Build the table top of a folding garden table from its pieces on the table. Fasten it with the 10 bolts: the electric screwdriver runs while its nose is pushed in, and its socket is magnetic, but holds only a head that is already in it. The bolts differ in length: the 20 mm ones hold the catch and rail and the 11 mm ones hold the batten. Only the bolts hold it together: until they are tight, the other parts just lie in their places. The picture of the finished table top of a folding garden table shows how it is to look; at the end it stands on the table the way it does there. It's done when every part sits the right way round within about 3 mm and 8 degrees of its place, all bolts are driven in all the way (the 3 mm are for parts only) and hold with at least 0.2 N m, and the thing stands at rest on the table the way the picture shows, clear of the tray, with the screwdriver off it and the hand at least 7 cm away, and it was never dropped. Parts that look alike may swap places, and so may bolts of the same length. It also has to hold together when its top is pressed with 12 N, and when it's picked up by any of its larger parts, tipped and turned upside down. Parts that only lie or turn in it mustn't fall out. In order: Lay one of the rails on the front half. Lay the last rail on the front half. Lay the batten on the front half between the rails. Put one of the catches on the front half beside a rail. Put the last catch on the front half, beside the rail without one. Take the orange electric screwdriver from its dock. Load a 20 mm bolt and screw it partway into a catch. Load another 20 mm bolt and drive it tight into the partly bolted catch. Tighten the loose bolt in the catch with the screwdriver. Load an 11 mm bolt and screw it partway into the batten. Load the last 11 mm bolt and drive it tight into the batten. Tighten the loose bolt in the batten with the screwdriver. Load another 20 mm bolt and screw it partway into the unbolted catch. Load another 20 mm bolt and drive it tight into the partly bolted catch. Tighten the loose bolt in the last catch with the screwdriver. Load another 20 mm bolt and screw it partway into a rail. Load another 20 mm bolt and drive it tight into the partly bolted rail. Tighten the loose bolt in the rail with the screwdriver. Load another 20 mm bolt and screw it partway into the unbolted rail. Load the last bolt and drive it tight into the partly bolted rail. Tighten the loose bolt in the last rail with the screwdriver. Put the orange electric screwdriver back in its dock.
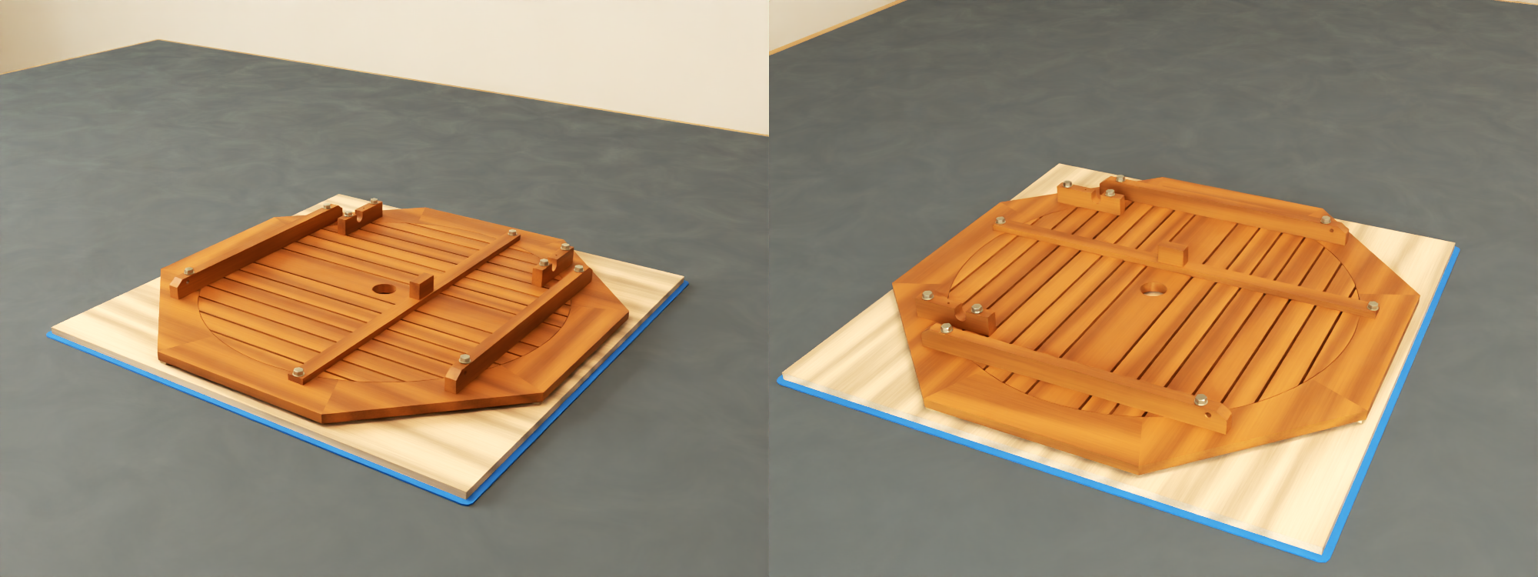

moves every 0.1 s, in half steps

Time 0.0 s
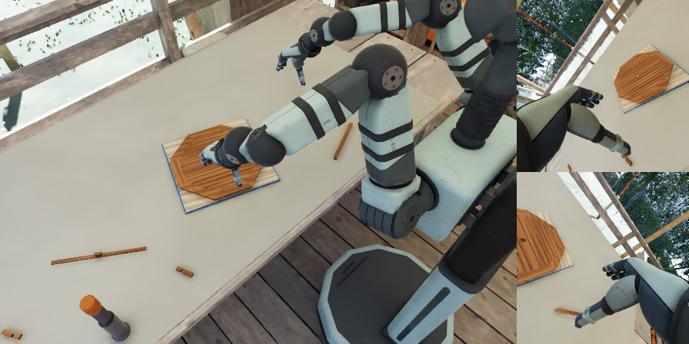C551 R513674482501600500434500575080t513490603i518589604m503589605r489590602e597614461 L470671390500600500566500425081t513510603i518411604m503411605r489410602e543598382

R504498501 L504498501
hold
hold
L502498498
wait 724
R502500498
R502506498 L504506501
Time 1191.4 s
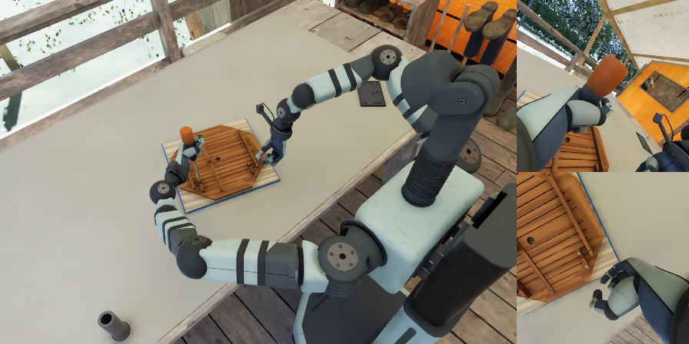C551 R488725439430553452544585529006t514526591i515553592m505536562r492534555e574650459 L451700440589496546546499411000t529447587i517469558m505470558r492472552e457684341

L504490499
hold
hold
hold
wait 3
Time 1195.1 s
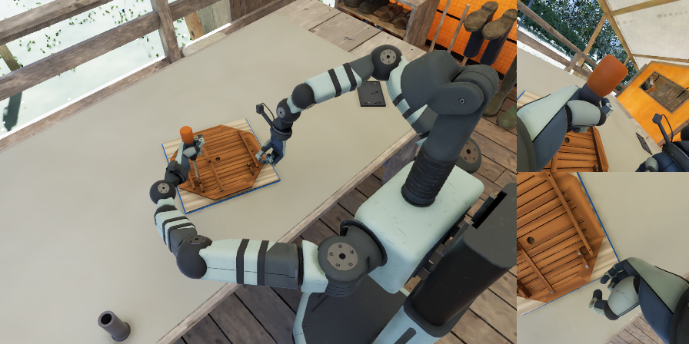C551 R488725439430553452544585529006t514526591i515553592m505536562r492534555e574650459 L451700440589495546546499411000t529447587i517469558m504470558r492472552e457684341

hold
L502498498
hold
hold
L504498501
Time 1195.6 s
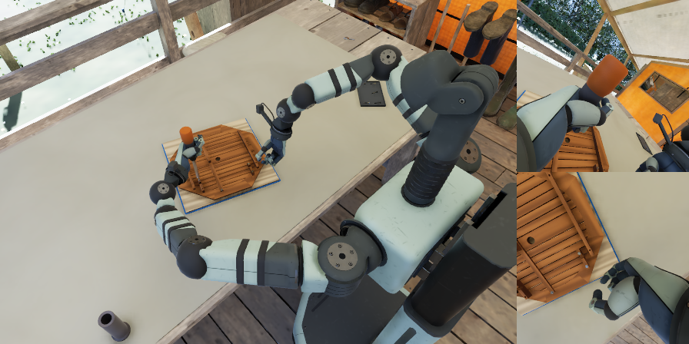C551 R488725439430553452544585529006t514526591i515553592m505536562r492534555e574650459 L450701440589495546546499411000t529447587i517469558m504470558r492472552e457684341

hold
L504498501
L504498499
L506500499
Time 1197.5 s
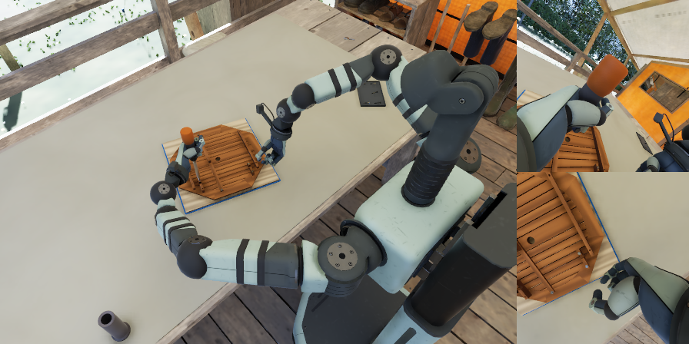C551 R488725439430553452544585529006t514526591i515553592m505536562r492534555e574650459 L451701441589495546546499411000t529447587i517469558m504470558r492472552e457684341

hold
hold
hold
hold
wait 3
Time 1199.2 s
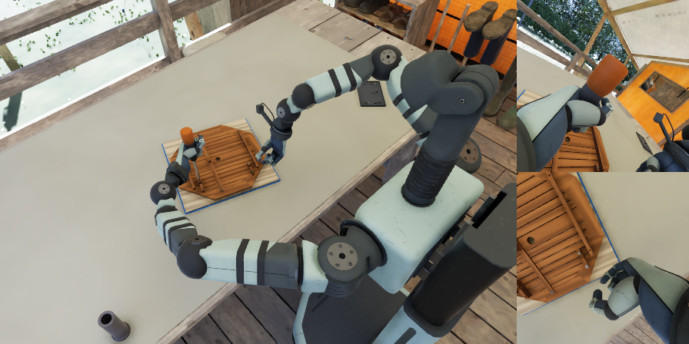C551 R488725439430553452544585529006t514526591i515553592m505536562r492534555e574650459 L451701441589495546546499411000t529447587i517469558m505470558r492472552e457684341

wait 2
L504500499
L504502499
L504504499
L504504501
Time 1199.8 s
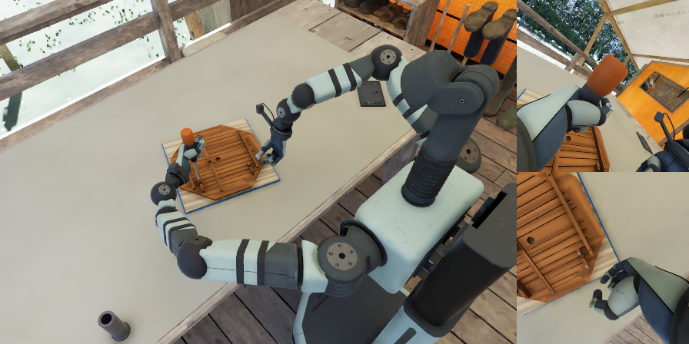C551 R488725439430553452544585529006t514526591i515553592m505536562r492534555e574650459 L451702440589495546546499411000t529447587i517469558m505470558r492472552e457685341

L504504501
L504502501m500491490
L504500499
L504500499
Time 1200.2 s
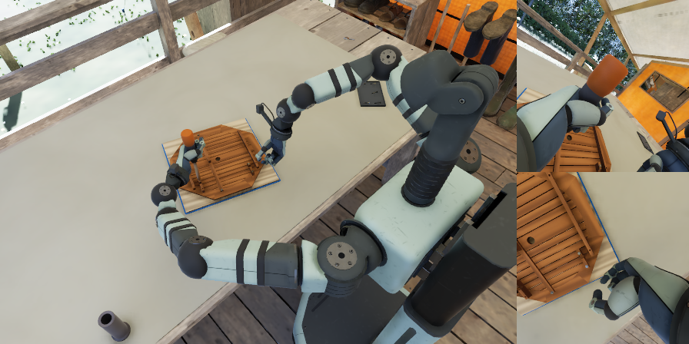C551 R488725439430553452544585529006t514526591i515553592m505536562r492534555e574650459 L451704441589495546546499411000t529447587i517469558m505470558r492472552e457686342

hold
L504498501
hold
hold
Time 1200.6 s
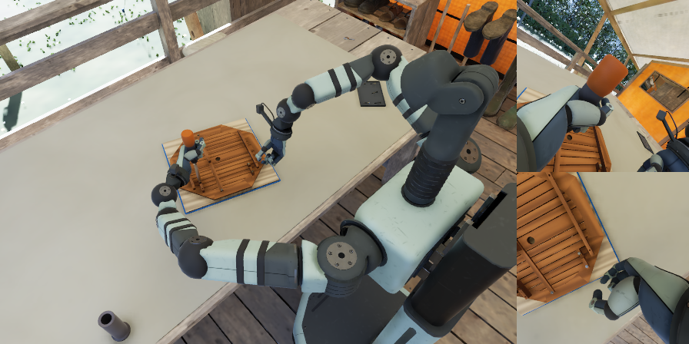C551 R488724439430553452544585529006t514526591i515553592m505536562r492534555e574650459 L451704441589495546546499411000t529447587i517469558m505470558r492472552e457686342

hold
L504500499
hold
L504496499
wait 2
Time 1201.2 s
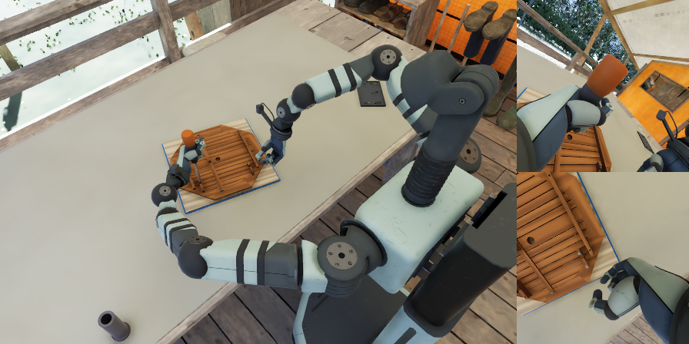C551 R488725439430553452544585529006t514526591i515553592m505536562r492534555e574650459 L451704441589496546546499411000t529447587i517469558m505470558r492472552e457686342

hold
hold
hold
hold
hold
Lm499491489
hold
hold
hold
hold
Lm501491489
hold
hold
hold
hold
hold
hold
hold
hold
Lm500491490
hold
hold
hold
Lr499491492
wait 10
L502500500
L502506500r500490493
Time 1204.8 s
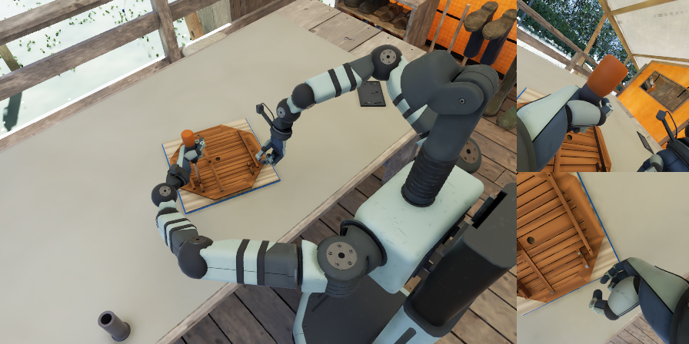C551 R488725439430553452544585529006t514526591i515553592m505536562r492534555e574650459 L451704441589495546546500411000t529447587i517469558m504470558r492472552e457686342

L504510499498500500500
L502512498498500498500
hold
hold
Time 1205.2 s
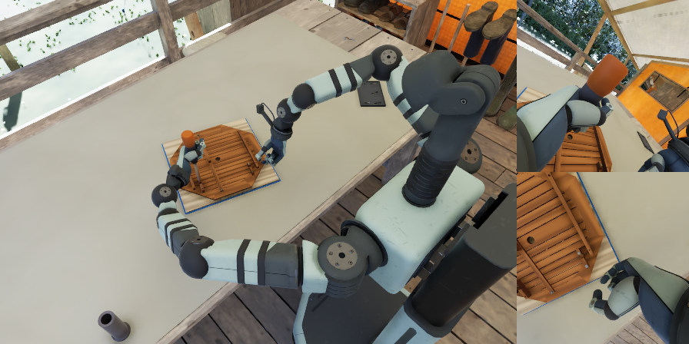C551 R488724439430553452544585529006t514526591i515553592m505536562r492534555e573650459 L451705441589495546546500411000t529447587i517469558m505470558r493472552e457687343

L504510499
hold
hold
hold
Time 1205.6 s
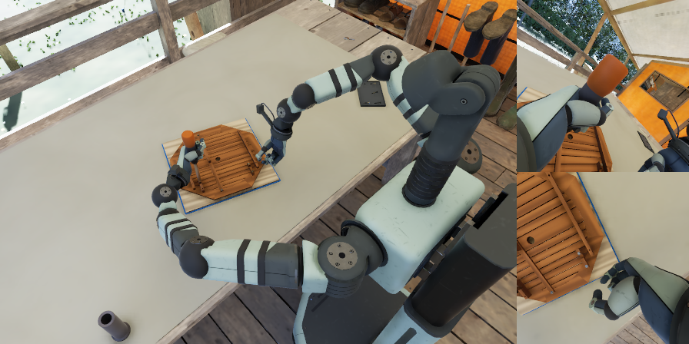C551 R488724439430553452544585529006t514526591i515553592m505536562r492534555e573650459 L451705441589496546546500411000t529447587i517469558m505470558r493472552e457687343

L502510498501500496500r499490492
hold
L504510501
hold
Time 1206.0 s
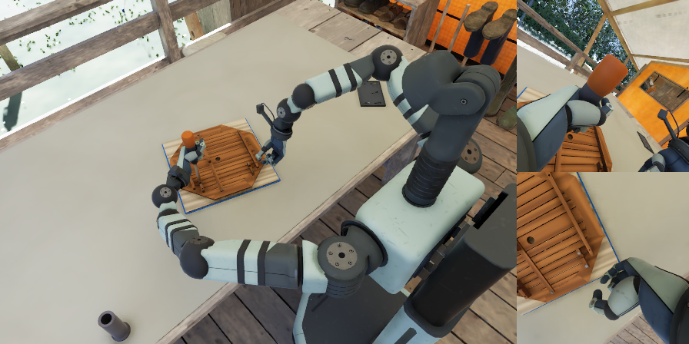C551 R488724439430553452544585529006t514526591i515553592m505536562r492534555e573650459 L451705441589495546546500411000t529447587i517469558m505470558r492472552e457688343

hold
L502508498
L502510498
Lm500491489
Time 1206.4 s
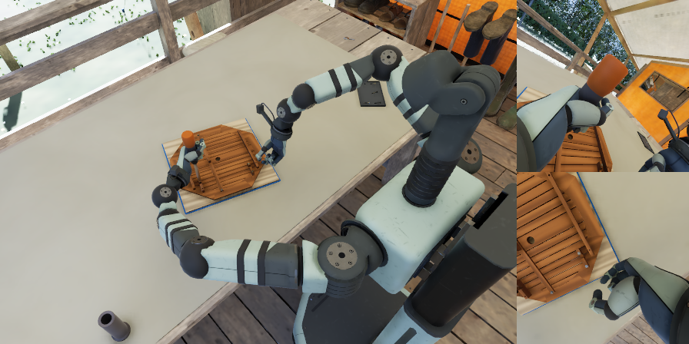C551 R488724439430553452544585529006t514526591i515553592m505536562r492534555e573650459 L451705441589495546546500411000t529447587i517469558m505470558r492472552e457688343

Lr498490493
L502508498
hold
L502510498
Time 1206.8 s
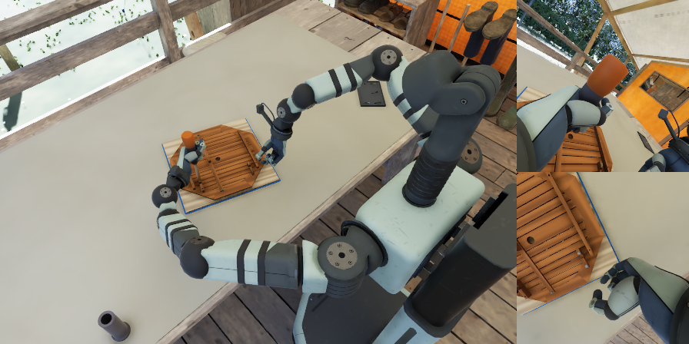C551 R488724439430553452544585529006t514526591i515553592m505536562r492534555e573650459 L451705441589495546546500411000t529447587i517469558m505470557r492472552e457688343

hold
hold
hold
Lr500490493
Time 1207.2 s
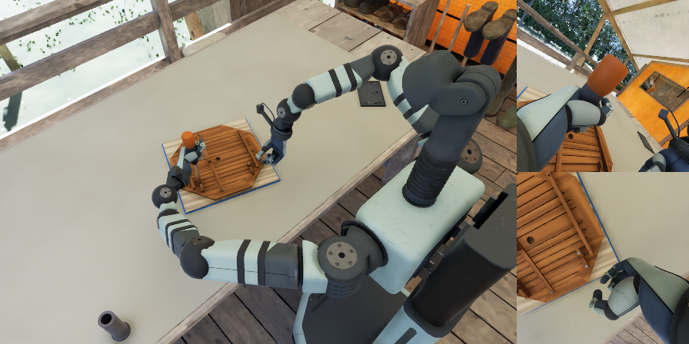C551 R488724439430553452544585529006t514526591i515553592m505536562r492534555e573650459 L451705441589495546546500411000t529447587i517469558m505470557r492472552e457688343

hold
hold
hold
hold
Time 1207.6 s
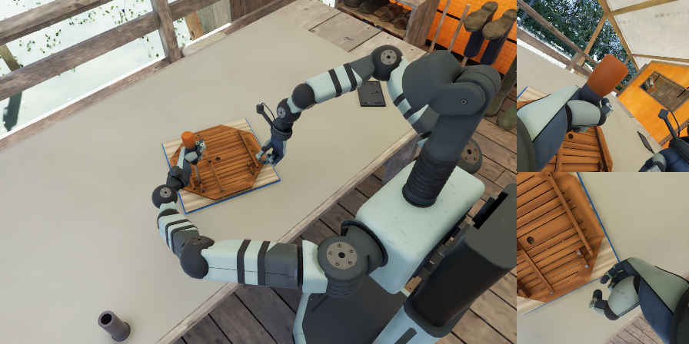C551 R488724439430553452544585529006t514526591i515553592m505536562r492534555e573650459 L451705441589495546546500411000t529447587i517469558m505470558r492472552e457688343

hold
hold
hold
hold
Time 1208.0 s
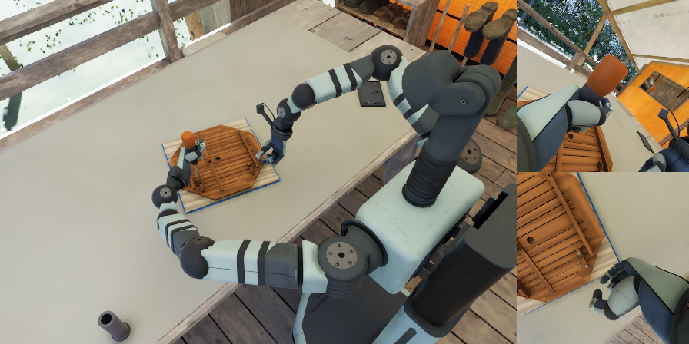C551 R488724439430553452544585529006t514526591i515553592m505536562r492534555e573650459 L451706441589495546546500411000t529447587i517469558m505470558r492472552e457688343

hold
hold
Lr499490492
L504506501
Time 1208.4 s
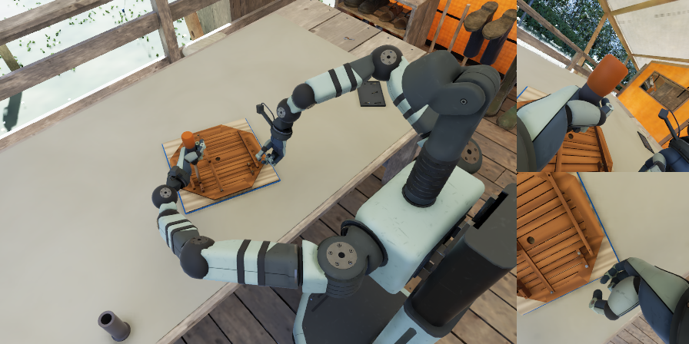C551 R488724439430553452544585529006t514526591i515553592m505536562r492534555e573650459 L451706441589495546546500411000t529447587i517469558m505470557r492472552e457688343

L504500501498500500500
L504494499
L502492498498500500500
L502484498m500491490
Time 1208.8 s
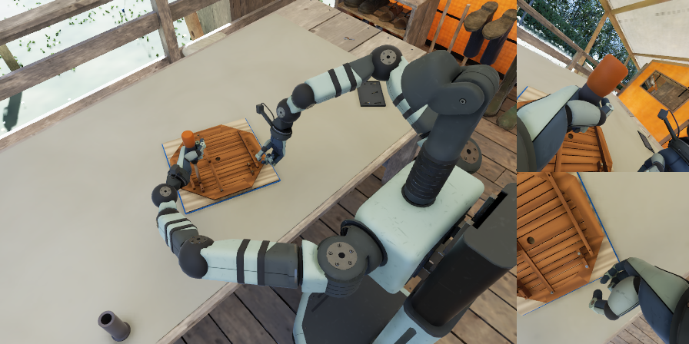C551 R488725439430553452544585529006t514526591i515553592m505536562r492534555e573650459 L451705441589496546546499411000t529447587i517469558m505470557r492472552e457686342

L504468499
L504454499e500476502
L506462499
L504472501
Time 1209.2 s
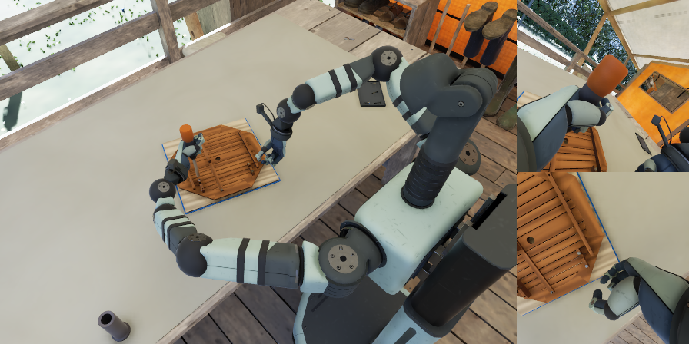C551 R488725439430553452544585529006t514526591i515553592m505536562r492534555e574651459 L451698441589496546546499411000t529447587i517469558m504470558r492472552e457682342

hold
hold
L504498499
hold
Lr499490493
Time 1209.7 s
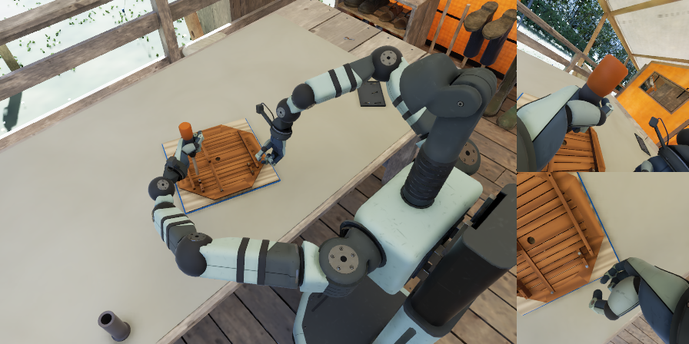C551 R488724439430553452544585529006t514526591i515553592m505536562r492534555e574651459 L451697441589495546546499411000t529447587i517469558m504470558r492472552e457681341

hold
hold
hold
hold
hold
hold
hold
hold
hold
hold
hold
hold
Li502493488
Lm501491490
hold
hold
hold
hold
hold
Li501492488
Lm500491489
hold
hold
hold
hold
Li501492489
Lr499490492
hold
hold
Lm500491490
hold
hold
hold
hold
hold
hold
hold
hold
hold
Lm499491490
hold
hold
hold
Lr500490493
Lm501491490
hold
hold
hold
hold
hold
hold
hold
Lm500491489
hold
hold
hold
Li502492489r499490492
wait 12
Li501492489
Lr498490493
hold
hold
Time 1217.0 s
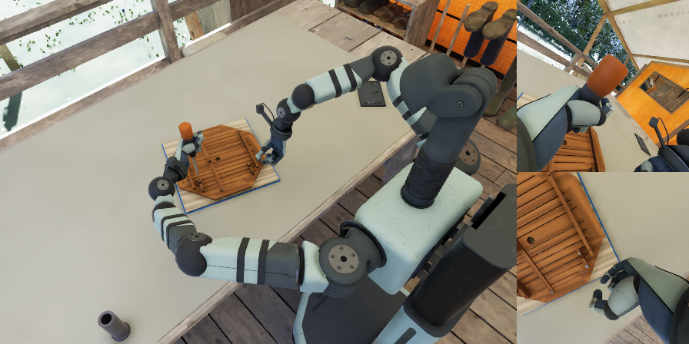C551 R488725439430553452544585529006t514526591i515553592m505536562r492534555e574651459 L451697441589495546546499411000t529447587i517469558m504470557r491472552e457681341

hold
Lr500490492
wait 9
Lr499490493
hold
Lm501491490
hold
hold
hold
Lm500491490
hold
hold
hold
hold
hold
Lr500490492
hold
hold
hold
hold
Lm500491489
hold
hold
hold
hold
Lr499490493
hold
hold
hold
Lm499491490
hold
hold
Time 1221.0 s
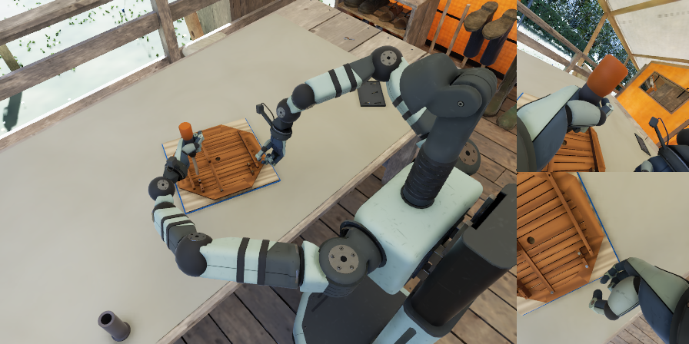C551 R488725439430553452544585529006t514526591i515553592m505536562r492534555e574651459 L451697441589495546546499411000t529447587i517469558m504470558r492472552e457681341

hold
hold
Lm501491489
hold
Lr499491492
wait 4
R506498503t500502499i500498499
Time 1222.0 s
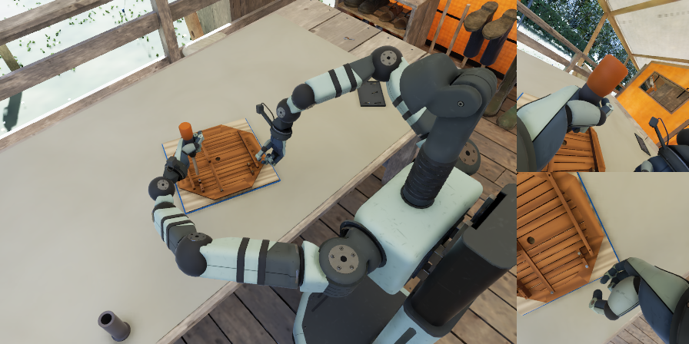C551 R488725439430553452544585529006t514526591i515553592m505536562r492534555e574651459 L451697441589495546546499411000t529447587i517469558m505470557r492472552e457681341

R511500507502498500500m500500499r500500499
R522500515504494499500m500500498
R535500527508492497500r500500498 Lm500491490
R547502540513488496500
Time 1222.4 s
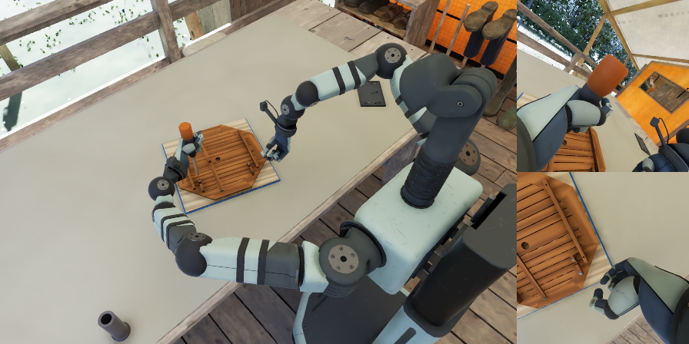C551 R494725443433556451544583535003t514528590i515551591m506536560r492534553e577649460 L451697441589495546546499411000t529447587i517469558m505470557r492472552e457681341

R560502554515484496500t500501500 Lr499490493
R569504561515480494500t500500501m500500502r500499502
R574504564517480494500
R572506564519480494500
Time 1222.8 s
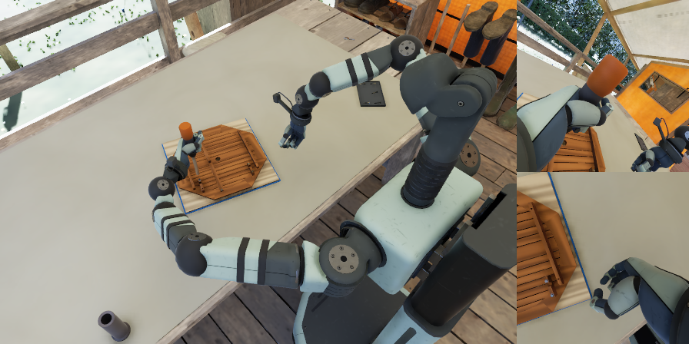C551 R508726457442565450541576550003t514528591i515551591m506536561r492533555e586645462 L451697441589495546546499411000t529447587i517469558m505470558r492472552e457681341

R570506564519480492500i500500501
R570504564519480492500
R570504566519480492500
R572506566519480494500
